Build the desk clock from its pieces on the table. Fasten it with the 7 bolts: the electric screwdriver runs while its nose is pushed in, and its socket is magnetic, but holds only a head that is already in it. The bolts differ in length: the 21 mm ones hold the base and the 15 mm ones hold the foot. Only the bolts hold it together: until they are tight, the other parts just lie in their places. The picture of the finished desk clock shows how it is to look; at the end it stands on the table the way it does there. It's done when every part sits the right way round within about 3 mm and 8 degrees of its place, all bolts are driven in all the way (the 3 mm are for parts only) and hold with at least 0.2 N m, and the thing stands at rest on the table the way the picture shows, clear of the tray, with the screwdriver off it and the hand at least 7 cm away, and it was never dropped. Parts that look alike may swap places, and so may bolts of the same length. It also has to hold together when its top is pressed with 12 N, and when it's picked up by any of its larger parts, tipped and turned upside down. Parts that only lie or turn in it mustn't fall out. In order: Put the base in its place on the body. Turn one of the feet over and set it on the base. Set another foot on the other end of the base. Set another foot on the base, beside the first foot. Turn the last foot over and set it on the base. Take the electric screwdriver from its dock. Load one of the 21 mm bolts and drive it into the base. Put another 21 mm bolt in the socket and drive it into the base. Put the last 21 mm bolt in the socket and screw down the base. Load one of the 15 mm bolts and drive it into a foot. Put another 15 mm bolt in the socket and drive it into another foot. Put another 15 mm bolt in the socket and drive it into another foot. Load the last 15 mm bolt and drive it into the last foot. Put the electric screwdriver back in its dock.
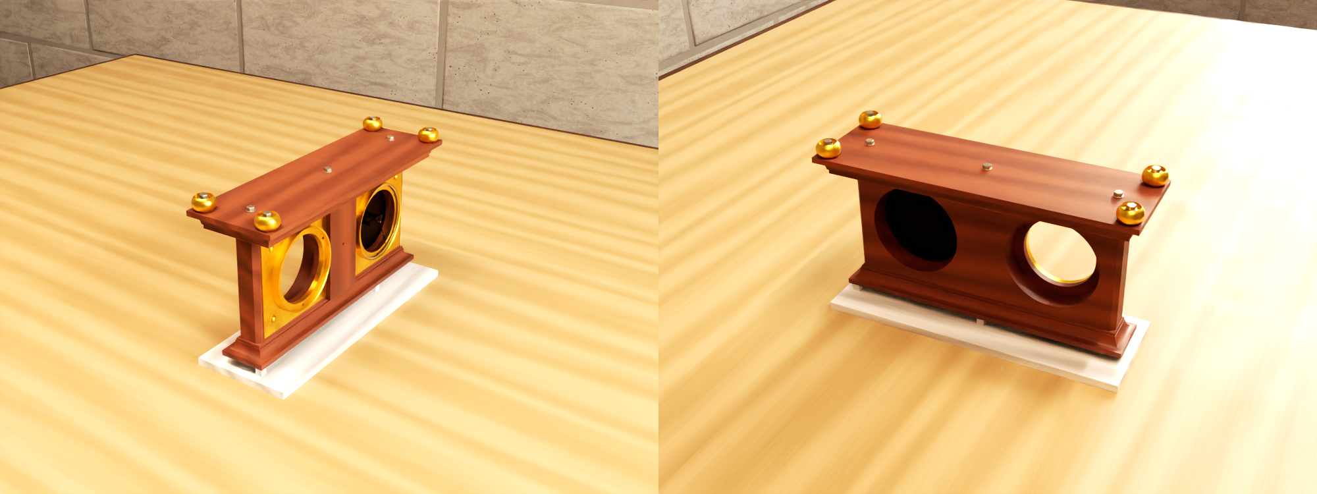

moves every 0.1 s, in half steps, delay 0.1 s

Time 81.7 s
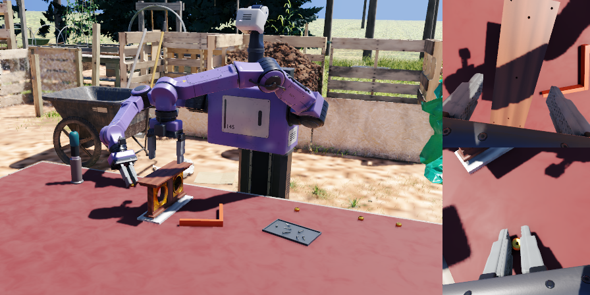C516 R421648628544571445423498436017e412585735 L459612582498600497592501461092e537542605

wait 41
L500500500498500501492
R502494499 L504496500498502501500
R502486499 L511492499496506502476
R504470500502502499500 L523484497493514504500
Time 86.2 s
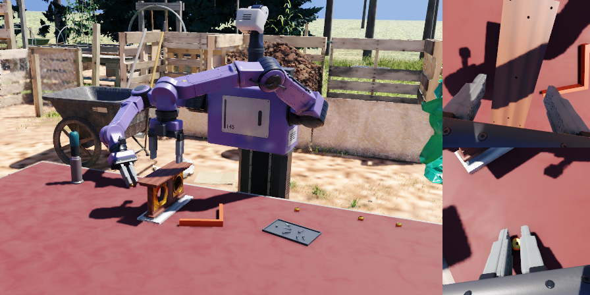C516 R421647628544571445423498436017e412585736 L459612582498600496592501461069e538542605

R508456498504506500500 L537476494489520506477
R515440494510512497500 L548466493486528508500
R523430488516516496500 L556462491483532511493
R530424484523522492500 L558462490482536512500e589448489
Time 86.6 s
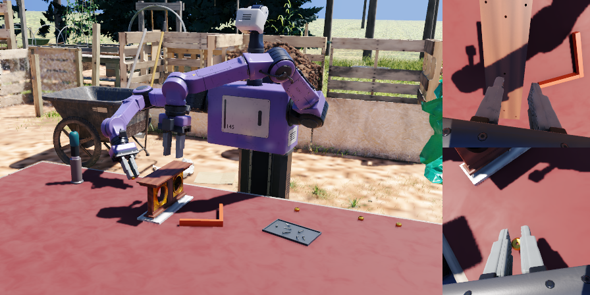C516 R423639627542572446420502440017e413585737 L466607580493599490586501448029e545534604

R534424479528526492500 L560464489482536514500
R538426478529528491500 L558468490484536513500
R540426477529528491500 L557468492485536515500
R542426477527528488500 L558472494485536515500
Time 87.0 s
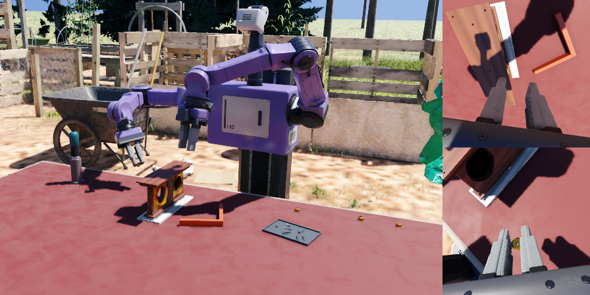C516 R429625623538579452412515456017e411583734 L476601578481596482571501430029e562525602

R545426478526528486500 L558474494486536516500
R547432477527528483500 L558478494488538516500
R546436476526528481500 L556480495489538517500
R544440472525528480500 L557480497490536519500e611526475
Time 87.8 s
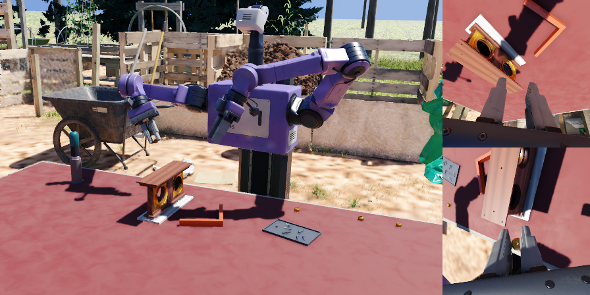C516 R446601614542584466410544498017e404572715 L496593576450585484531501405029e602528596

R552456470518524470500 L559492496495536521500
R553460472515524469500 L559496496498536522500
R552462470514526467500 L558498499498536522500
R554464469512524467500e498498471 L554500499499534519500
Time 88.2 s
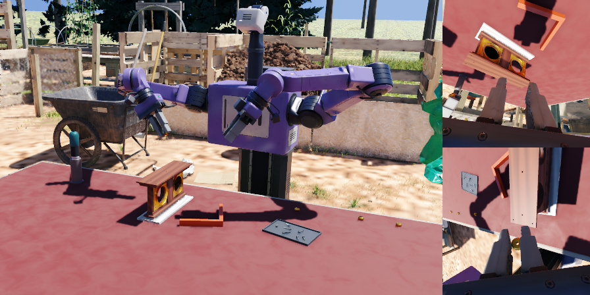C516 R455593608552580468421558517017e403568706 L506591575436577495509501400029e621542594

R555462466509524466500 L548502501500530516500
R556462465505524466500 L535502502500522513500
R561460465502524465500 L522500504500516509500
R562460463496522463500 L513500502
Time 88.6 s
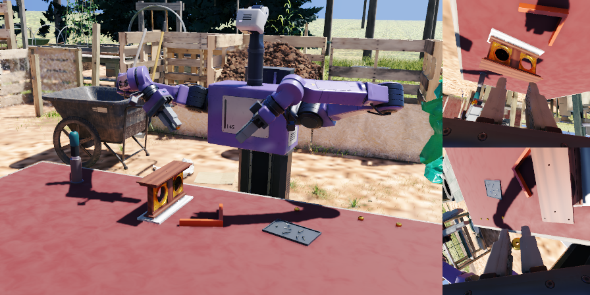C516 R465586601562569464439572532017e403567701 L514591575428569506491500400029e633557595

R561462461494522463500
R560468459490522464500
R560474459488522465500
R563482457483520468500
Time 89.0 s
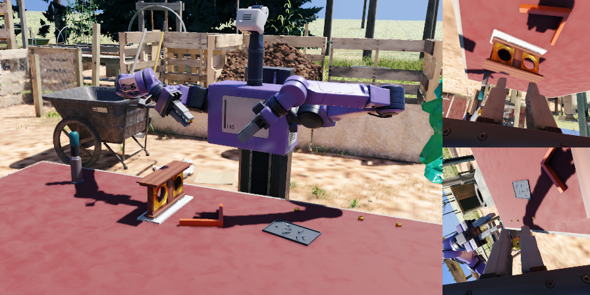C516 R476579594570553452461585536017e403567698 L515591576428569508489500401029e635559596

R565488456479520468500
R567498455475520470500
R562506455472522474500
R560514459471520479500
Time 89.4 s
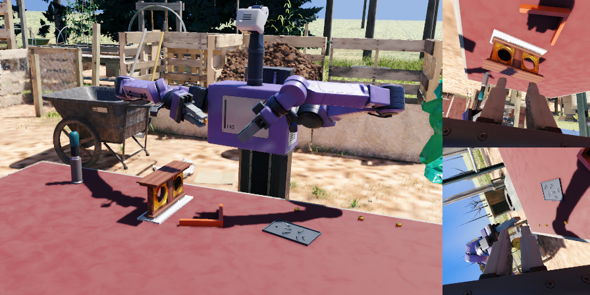C516 R487578586572532438483594529017e403568693 L515591576428569508489500401029e635559596

R558520465471516484500
R554524469471512488500
R546526471473514492500
R534526471475516495500
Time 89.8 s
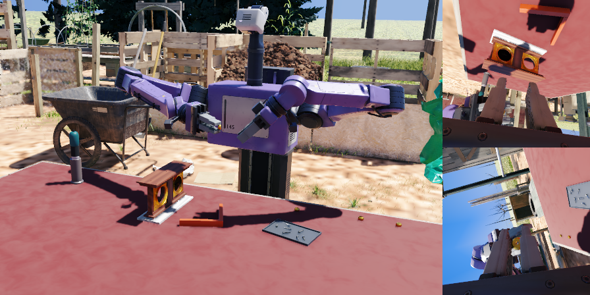C516 R498581580568513428495599513017e407558683 L515591576428569508489500401029e635559596

R523522474480514497500
R516516483486510499500
hold
R504504498
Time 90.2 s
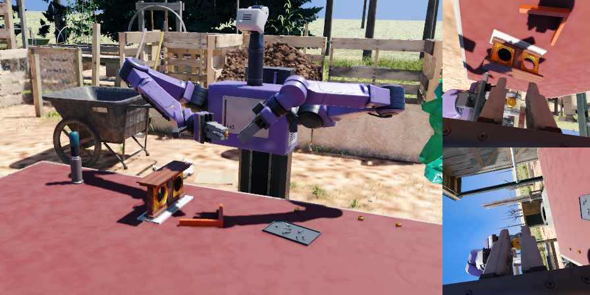C516 R503585576563503422498600502017e414550673 L515591576428569508489500401029e635559596

hold
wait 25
L498500501
L494498501
L485498501500502500503
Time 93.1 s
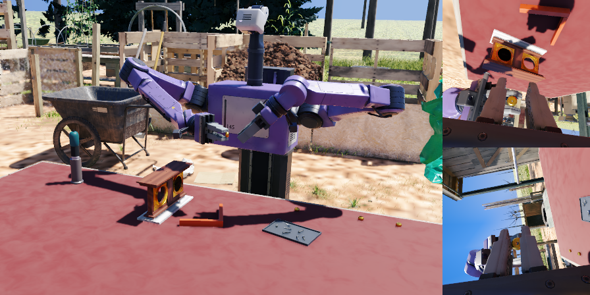C516 R503585576562502422498600501017e415550672 L515591576428569508489500401029e635559596

L474498502
L468500503
L466500504500500500494
L471498504
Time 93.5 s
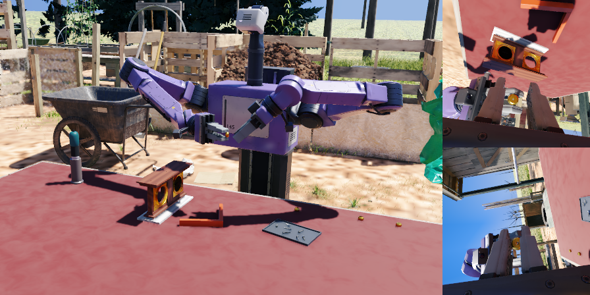C516 R503585576562502422498600501017e415549671 L511591576428569509488500401032e631556594

L479498502
L485498501
L491500500
hold
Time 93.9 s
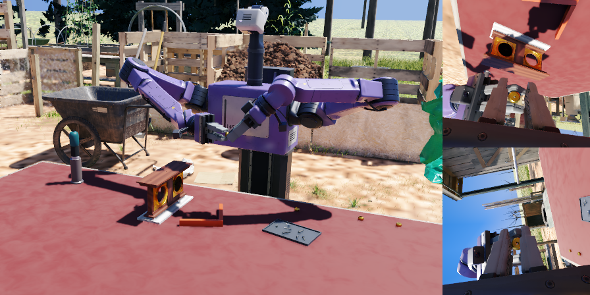C516 R503585576562502422498600501017e415549671 L506591577428569509488500401026e628553592

L498500501
hold
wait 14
L500500500500500500495
hold
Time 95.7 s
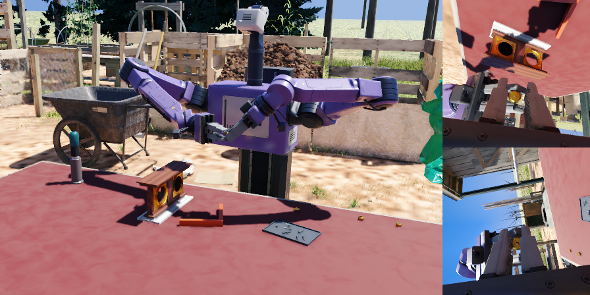C516 R503585576562502422498600501017e415550672 L506591577428569509488500401026e627552592

L500500500500500500495
L500498500500500500495
L500498500500500500495
L500498500500500500495
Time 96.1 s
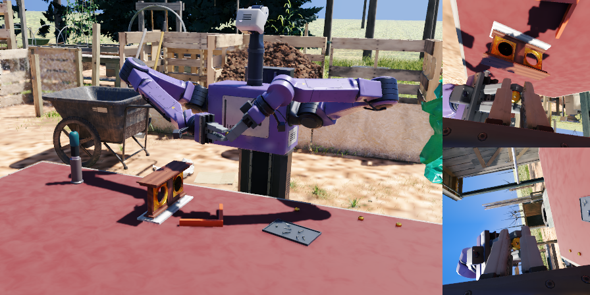C516 R503585576562502422498600501017e415550671 L506591577428569509488500401017e627552592

hold
L500500500500500500495
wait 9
R500500500500500500515
R500500500500500500513
hold
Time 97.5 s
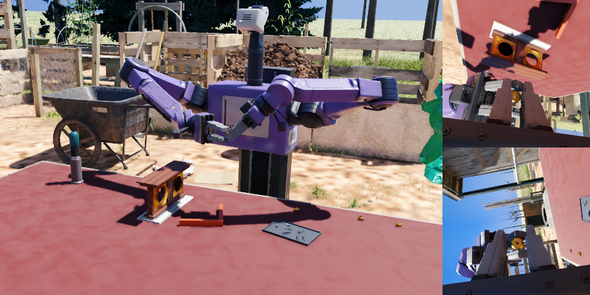C516 R503585576562502422498600501031e415550671 L506591577428569509488500401016e627552592

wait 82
R496500502 L503500501500498500500
R490500503 L507500501
R472498503 L510502502500494496500
R451498506 L510504502500490491500
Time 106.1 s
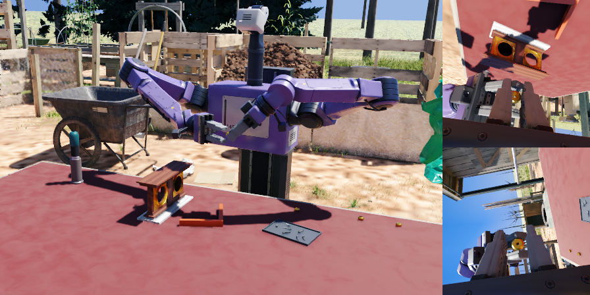C516 R502585576562502422498600501030e415550672 L506591577428569508489500401016e628553592

R425494508499500498500 L505508504501482486500e490480503
R405492510e460546578 L497512506501476481500
R391488508 L489514508501470477500
R386488506e476524578 L485516510501468472500
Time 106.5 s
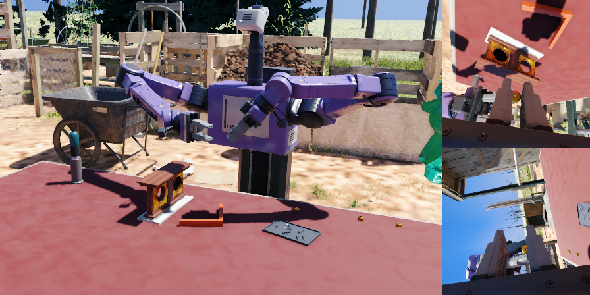C516 R488584577562501422499600501030e408556682 L507593577434575500501501400016e627550593

R382486504 L485516510501466472500
R382484504 L484516508504464473500
R391484504 L485516510505464475500
R403486504 L483514511507466476500e428444518
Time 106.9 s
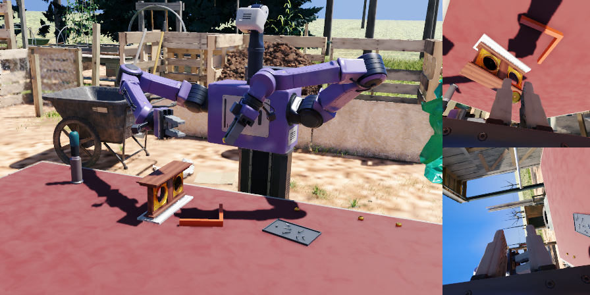C516 R466581578562501422499600501030e406558695 L505596579449586489523501403016e616536595

R423492505 L483516516509466475500
R446494504 L482516514510466476500
R470496503 L483514516512466476500
R488498502 L483514516513466477500
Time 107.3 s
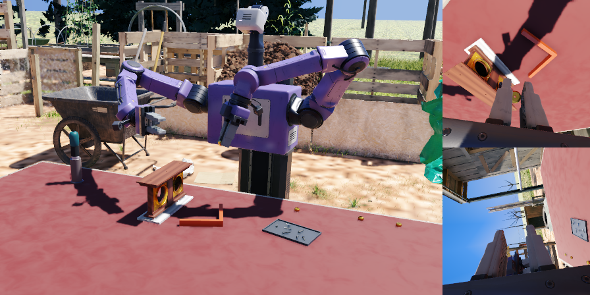C516 R453580579562502422499600501030e406555701 L503599582467593485544501410016e602526599

L483512518513466477500
L482514517516466478500
L482512517516466480500
L483512516519468481500e437500504
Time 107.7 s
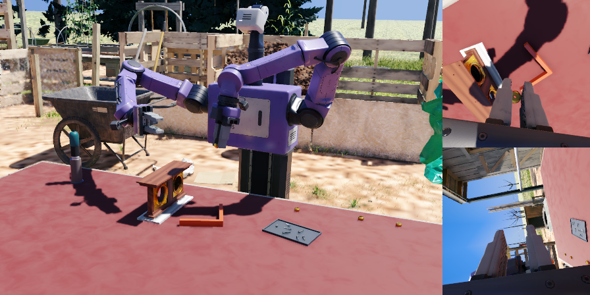C516 R452580579562502422499600501030e407555701 L500601585484598488562501422016e588520603

L484512517519468481500
L483514518520466482500
L482514521520466482500
L480512522521466484500
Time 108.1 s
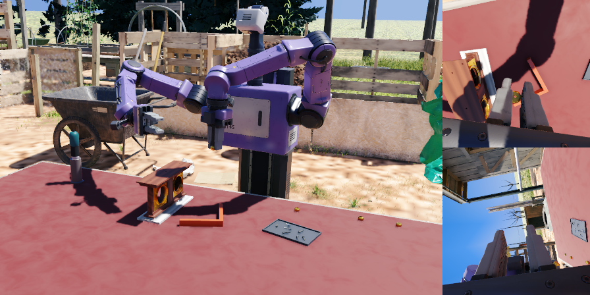C516 R452580579562502422499600501030e407555701 L497604589497600498578501437016e576520604

L480512522522466486500
L480512522523466488500e462520488
L480512522524466490500
L477512521524466490500
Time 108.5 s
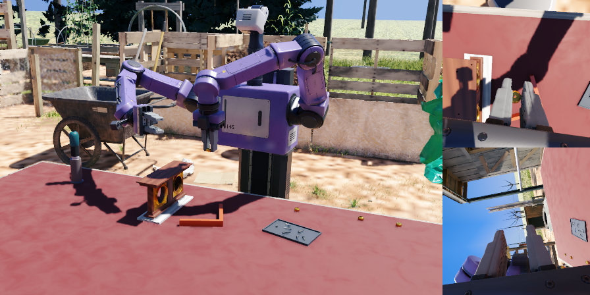C516 R452580579562502422499600501030e407555701 L494606594505599513590501456016e567523603

L475512520525466491500
L473510521526466493500
L476508522527466495500
L475508520527466495500
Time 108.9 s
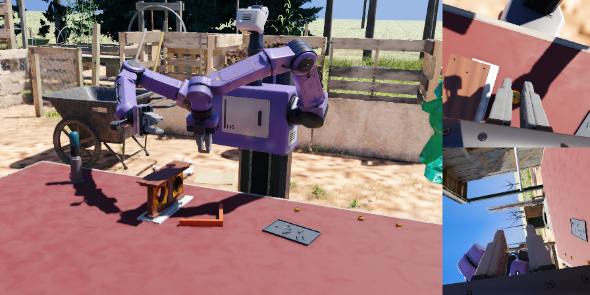C516 R452580579562502422499600501030e407555701 L489607598506595530597501476016e561527601

L475508520526466498500
L470510520526466498500
L470508520527466499500
L472508519526466502500
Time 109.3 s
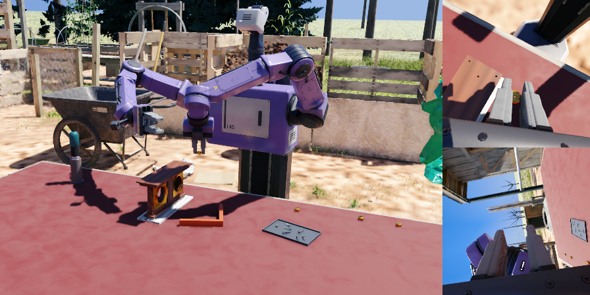C516 R452580579562502422499600501030e407555701 L483609603500589546600501498016e559531598

L472508520527466504500
L473506521528466506500
L474506519525468505500
L474506516521470505500
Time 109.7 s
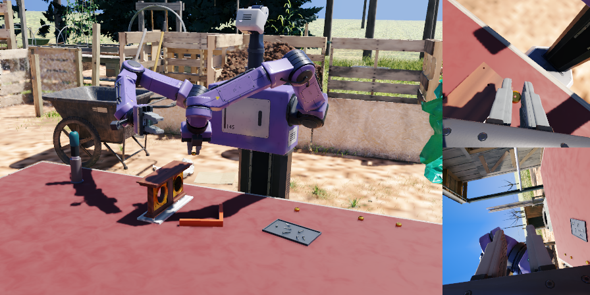C516 R452580579562502422499600501030e407555701 L478610607487580559598501520016e559535594

L481504510515476503500
L486502508513484502500
L493500504508490502500
hold
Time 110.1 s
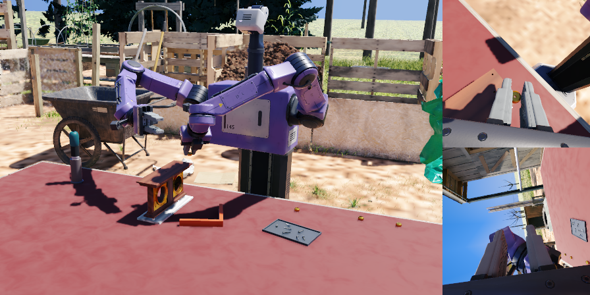C516 R452580579562502422499600501030e407555701 L474610609477573564594500533016e561537591

hold
hold
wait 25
L500502500
L501508502
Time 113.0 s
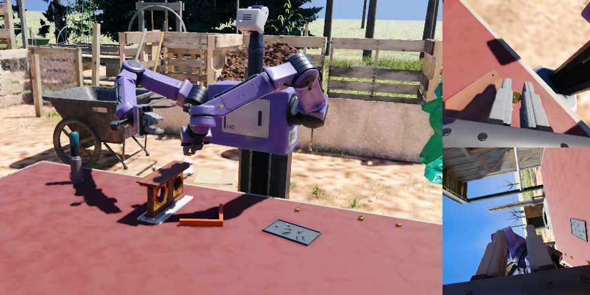C516 R452580579562502422499600501030e407555701 L474610609476572565594500534016e561537591

L501516502
L498524501
L497528499
L497526499
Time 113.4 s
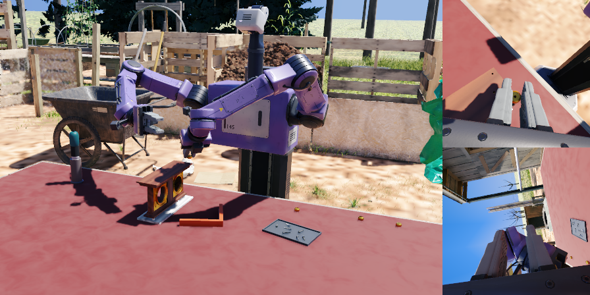C516 R452580579562502422499600501030e407555701 L474613610476572565594500534016e561538590

L500518500
L500510500
hold
L500500500
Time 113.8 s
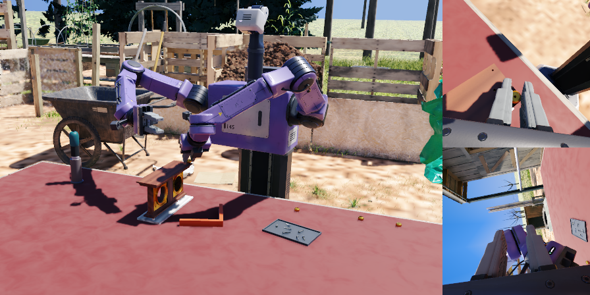C516 R452580579562502422499600501030e407555701 L473617609476572565594500534016e559540590

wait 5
L500502500
L500504500
L500508500e501508493
L502508499
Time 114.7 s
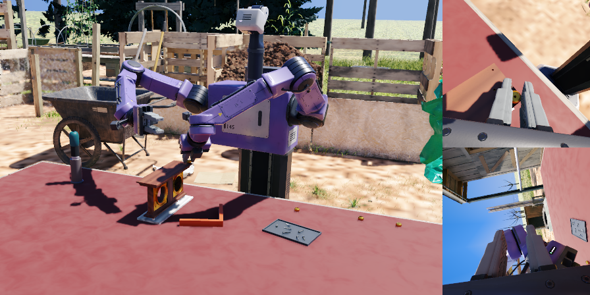C516 R452580579562502422499600501030e407555701 L473617609476572565594500534016e559540590

L503508501
L503508501
L500500500
hold
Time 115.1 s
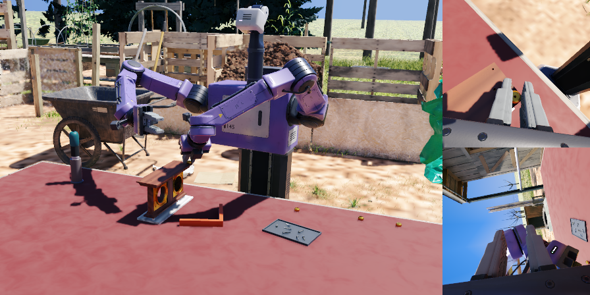C516 R452580579562502422499600501030e407555701 L473618609475572565594501535016e560541589

hold
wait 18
L503500501
hold
L505498502
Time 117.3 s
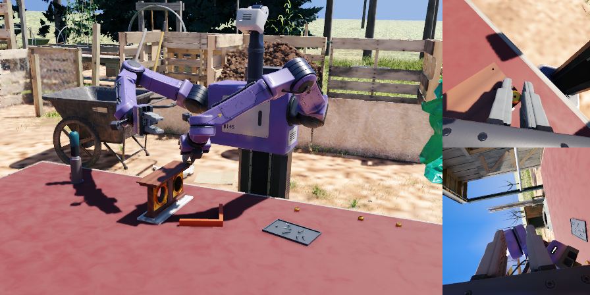C516 R452580579562502422499600501030e407555701 L473618609476572565594500534016e560541589

hold
hold
hold
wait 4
L500500500500500500515
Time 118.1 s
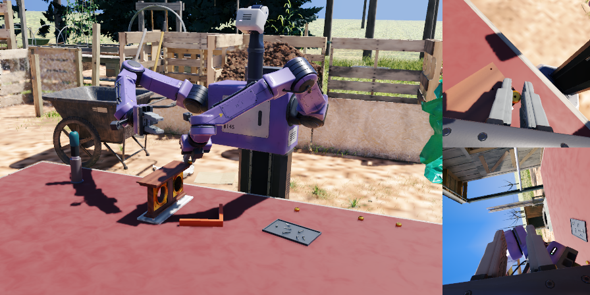C516 R452580579562502422499600501030e407555701 L474617610476572565594500534016e560540589

L500500500500500500514
hold
hold
hold
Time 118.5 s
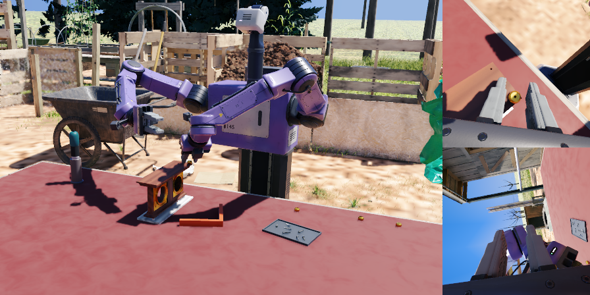C516 R452580579562502422499600501030e407555701 L474617610476572565594500534030e560540589

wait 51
L500498500
L500492500
L500484500
L503468501500502500500
L507458501500504500504
L515456499500510500500
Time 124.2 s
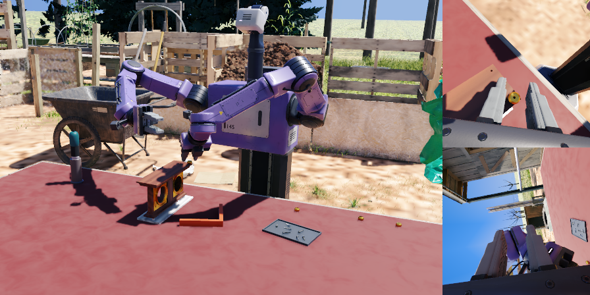C516 R452580579562502422499600501030e407555701 L474615610476572565594500534030e561539589

L526466498500518500500
L539484493500526500500
L550502492500534500500
L560516489500540500500
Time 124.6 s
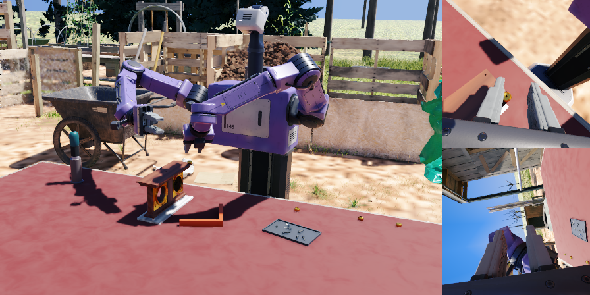C516 R452580579562502422499600501030e407555701 L478608609482573566597501525034e563537590

L564520489500542500505
L564524489502544499500
L564524489501544497497
L563522487499544498500
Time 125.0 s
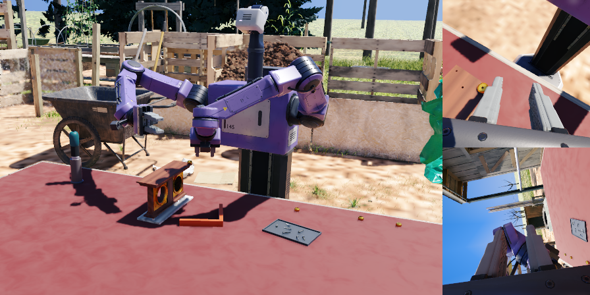C516 R452580579562502422499600501030e407555701 L490611607499572569600501500039e564540588

L565522486499544498500
L565522486500544500500
L564522484500542500500
L564520484500542500500e507510492
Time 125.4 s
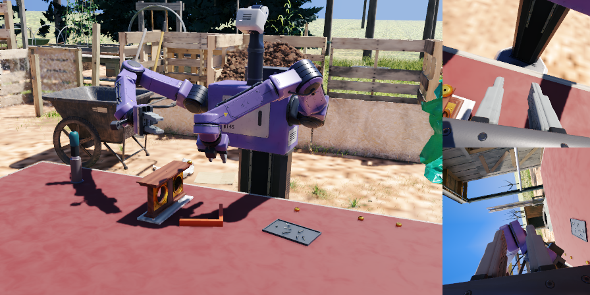C516 R452580579562502422499600501030e407555701 L502616604518572566596501473036e564542586

L564522484499544498500
L564522484499544498500
L564524484499544498500
L564524484500542500500
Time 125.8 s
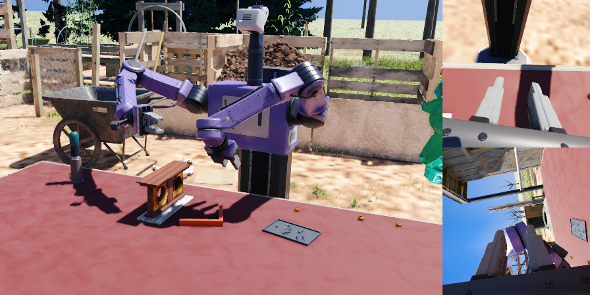C516 R452580579562502422499600501030e407555701 L514620600535573559585501448036e565543585

L561524483500542500500e513506491
L560524481500542500500
L560524481500544500500
L559524480499544498500
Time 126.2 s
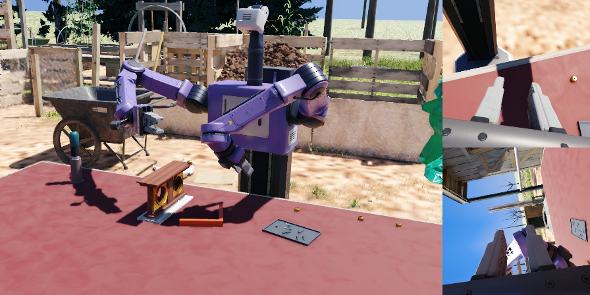C516 R452580579562502422499600501030e407555701 L526624596550573548568501427036e568544584

L558522481499544498500e520508491
L558522481499542498500
L559522482500542500500
L559524482500542500500
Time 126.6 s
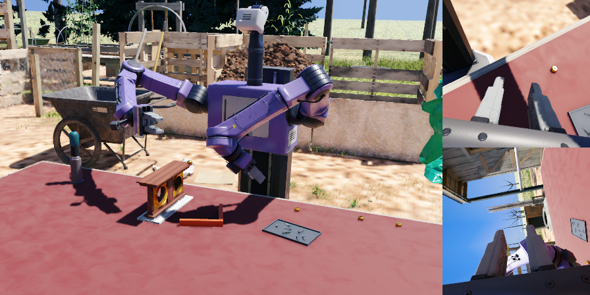C516 R452580579562502422499600501030e407555701 L537628592561572532546501411036e571545582

L558522481500544500500
L557522479500544500500e536514487
L557522479500542500500
L557524479500542500500
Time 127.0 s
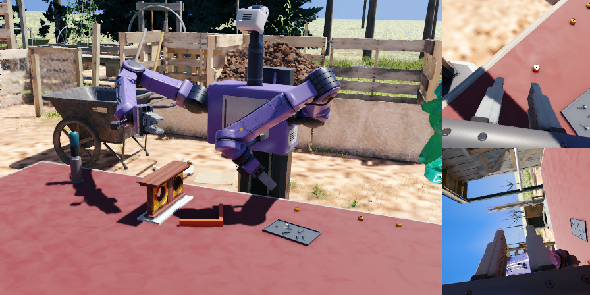C516 R452580579562502422499600501030e407555701 L548633588567573514520501402036e577547580

L555520480500542500500
L548518484500538500500
L540514486500532500500e539516493
L530512489499522498500
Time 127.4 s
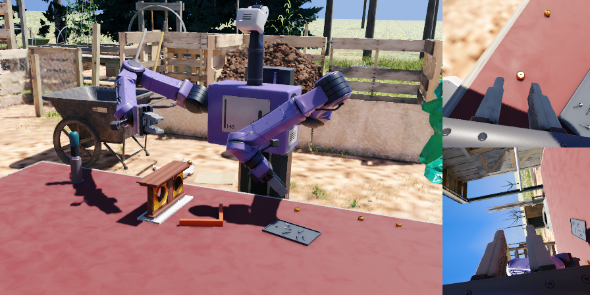C516 R452580579562502422499600501030e407555701 L557637584568573497494501400036e585549579

L521508493499514498500
hold
L504500500500504500500
hold
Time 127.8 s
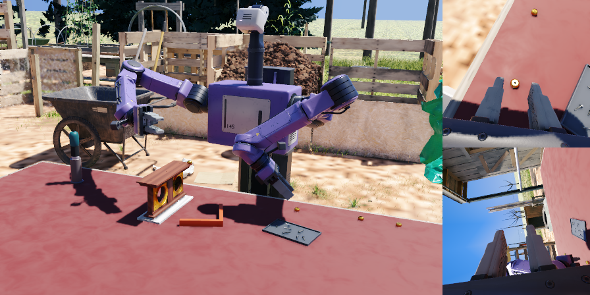C516 R452580579562502422499600501030e407555701 L562638582568572489483501401036e589551578

hold
hold
hold
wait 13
L502502499500500500503
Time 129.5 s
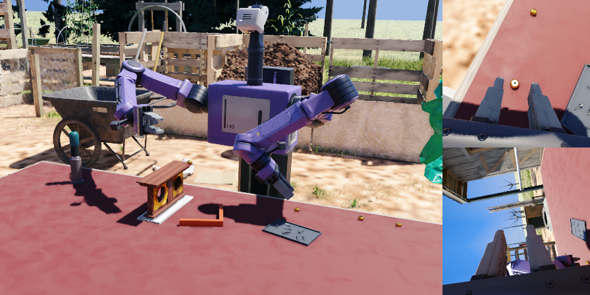C516 R452580579562502422499600501030e407555701 L562638582568572489482501402036e590551578

L508508498
L519520497500500500495
L531534495
L536542492500500500495e531534490
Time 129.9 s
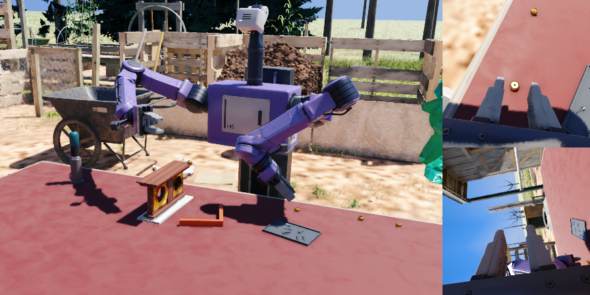C516 R452580579562502422499600501030e407555701 L564640581568572488482501402034e591552578

L533540494
L523532497
L512524498
L506516499
